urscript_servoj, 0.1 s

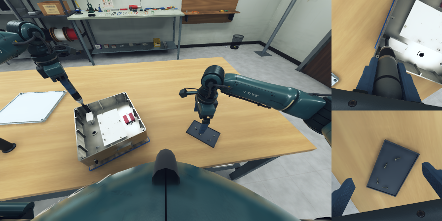R joints 72 39 -78 107 -103 94 -25, 431 -146 118, 0 0 -100, 100 1 0, 110. L joints 89 59 -81 76 -92 97 -32, 520 410 215, 1 -2 -100, -76 -65 0, 29. Torso joints 369. Base. Head 0 48. Camera 108 0 535, 67 0 -74, 0 -100 0
servoj([1.2521, 0.6887, -1.3621, 1.8706, -1.8044, 1.6436, -0.4292]) # right
rq_move(0) # right
servoj([1.5512, 1.0261, -1.4132, 1.3347, -1.6045, 1.6897, -0.5615]) # left
rq_move(187) # left
set_torso([0.369])
set_base([0.000, 0.000, 0.0000])
set_head([0.0004, 0.8386])

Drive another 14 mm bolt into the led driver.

servoj([1.2515, 0.6894, -1.3622, 1.8714, -1.8049, 1.6430, -0.4290]) # right
servoj([1.5514, 1.0268, -1.4126, 1.3355, -1.6045, 1.6900, -0.5615]) # left
rq_move(219) # left
